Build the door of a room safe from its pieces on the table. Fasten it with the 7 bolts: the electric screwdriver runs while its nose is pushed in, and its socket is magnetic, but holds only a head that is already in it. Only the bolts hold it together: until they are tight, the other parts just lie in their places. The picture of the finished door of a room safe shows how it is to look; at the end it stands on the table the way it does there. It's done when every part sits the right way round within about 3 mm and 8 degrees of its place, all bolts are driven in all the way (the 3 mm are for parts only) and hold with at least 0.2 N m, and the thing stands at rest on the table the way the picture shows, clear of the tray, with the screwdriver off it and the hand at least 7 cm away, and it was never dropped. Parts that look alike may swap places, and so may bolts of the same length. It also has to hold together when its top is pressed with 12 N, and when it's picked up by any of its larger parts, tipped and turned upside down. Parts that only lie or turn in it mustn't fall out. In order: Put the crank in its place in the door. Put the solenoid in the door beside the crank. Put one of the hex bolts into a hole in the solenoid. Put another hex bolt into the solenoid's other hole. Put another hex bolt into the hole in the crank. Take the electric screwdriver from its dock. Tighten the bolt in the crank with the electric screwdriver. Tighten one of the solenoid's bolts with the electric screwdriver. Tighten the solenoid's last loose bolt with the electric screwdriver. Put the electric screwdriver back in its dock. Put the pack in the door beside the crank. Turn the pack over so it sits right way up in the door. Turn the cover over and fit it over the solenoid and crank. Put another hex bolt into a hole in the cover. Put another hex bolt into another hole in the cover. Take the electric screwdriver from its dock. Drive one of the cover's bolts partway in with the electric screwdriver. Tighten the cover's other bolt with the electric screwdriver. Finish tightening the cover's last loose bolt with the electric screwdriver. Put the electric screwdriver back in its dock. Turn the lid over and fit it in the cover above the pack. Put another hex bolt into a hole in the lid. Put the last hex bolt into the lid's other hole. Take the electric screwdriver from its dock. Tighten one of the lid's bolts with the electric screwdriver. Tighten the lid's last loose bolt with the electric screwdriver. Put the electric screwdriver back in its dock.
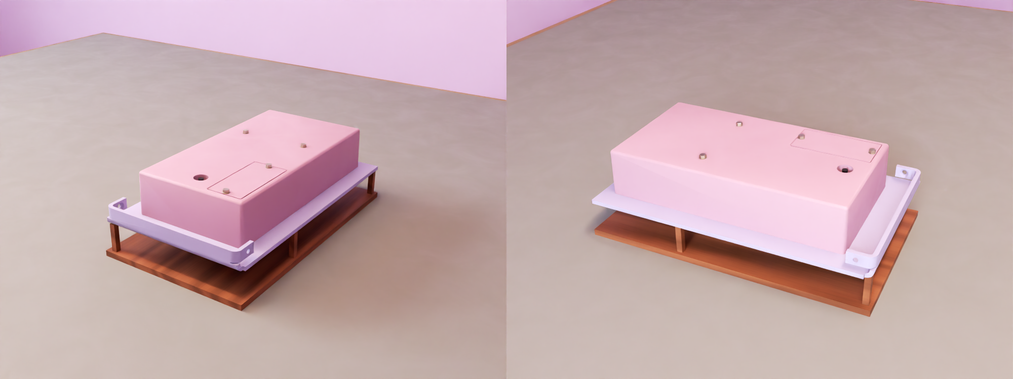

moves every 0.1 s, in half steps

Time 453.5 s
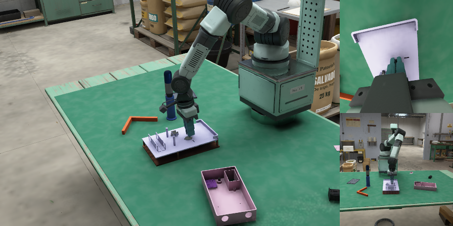C528 R505697587509600504539500408006e547571581

R500502500498496498500
R498502500497496496500
R498502500
R500504500
hold
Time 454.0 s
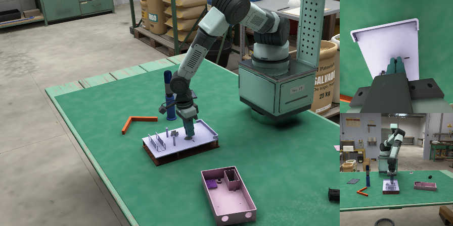C528 R505698587511599503540498408006e545572582

R500502500
R500502500
R500504500
hold
R500502500
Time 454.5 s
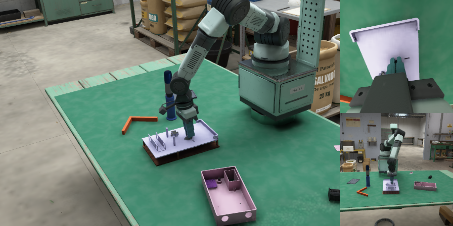C528 R505698587510599503540498408006e545573582

R500502500
R500504500
hold
R500502500
R500502500
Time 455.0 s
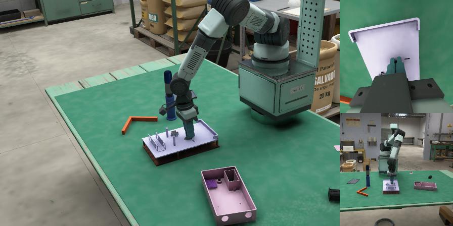C528 R505699587510599503540498408006e545573582

hold
R500502500
R500502500
R500504500
hold
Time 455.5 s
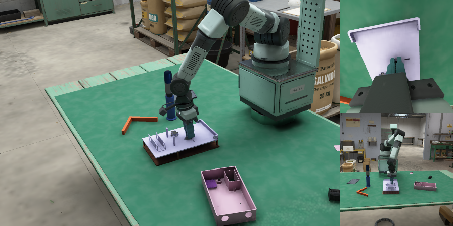C528 R505699587510599503540498408006e544573582

R500504500
hold
hold
R500502500
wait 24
Re505506493
hold
hold
hold
hold
R500504500500500500514
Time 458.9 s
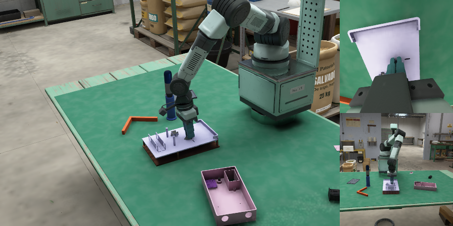C528 R505699587510599503540498408006e545574581

R500502500500500500505
hold
hold
hold
hold
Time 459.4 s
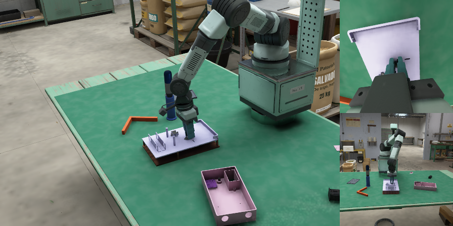C528 R505700587510599503540498408011e545574581

hold
hold
hold
hold
hold
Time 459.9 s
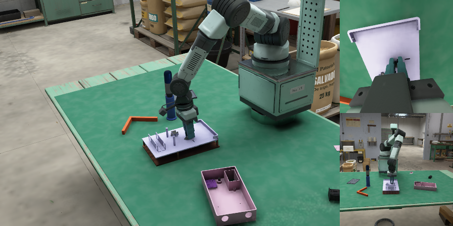C528 R505700587510599503540498408011e545574581

hold
hold
hold
hold
hold
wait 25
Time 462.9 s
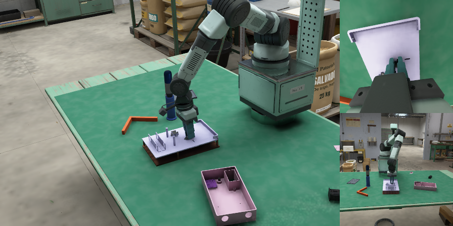C528 R505700587510599503540498408011e545574581

hold
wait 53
R500496502
R500480502500498500500
R497464507500494500500
R489454520500486502500
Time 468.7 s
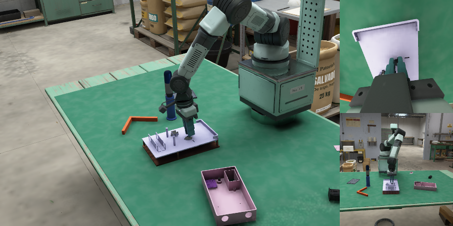C528 R505696587510599503542498409011e546571582

R484452533500476502500
R480450546498466502500
R478448559498458502540
R474442570498452502540
R473438576498448502540
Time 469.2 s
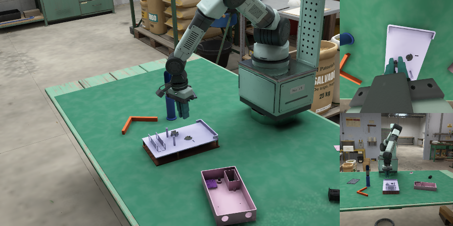C528 R500682601507600504569499428019e546559593

R475436576498448502540
R477436577498446502538
R477438577496446503500
R478438579496446503500
R477436577498446502500
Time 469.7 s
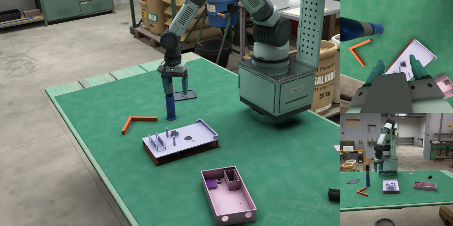C528 R493664622501600503595500470072e547545612

R478438573498448500500
R478440571496450501500
R482446568496454501500
R485454564498458500500
R484468558498462498500
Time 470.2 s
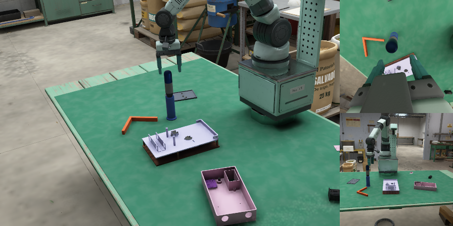C528 R488649641499600501599501515072e550538628

R487496543498470498500
R491518532500478500500
R497536515
R499542504500498500500
R500536500
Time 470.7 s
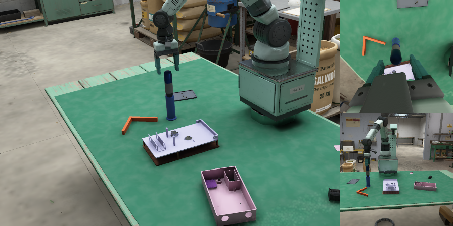C528 R486654648500600500595500532072e544540632

R500524500
hold
hold
R500500500
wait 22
R500504500
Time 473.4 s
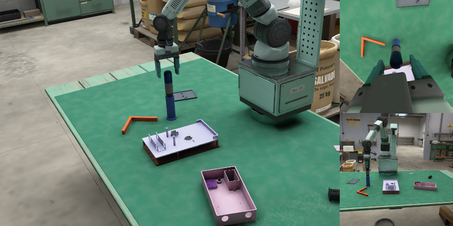C528 R486657648500600500595500531072e542542632

R500516500
R500530502
R498542502
R498544502
R498538500
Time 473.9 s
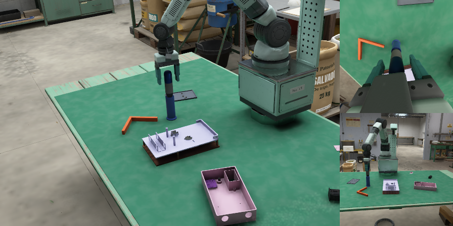C528 R486666648500600500595500531072e537546632

R500530498
R500524500
R500516500
hold
hold
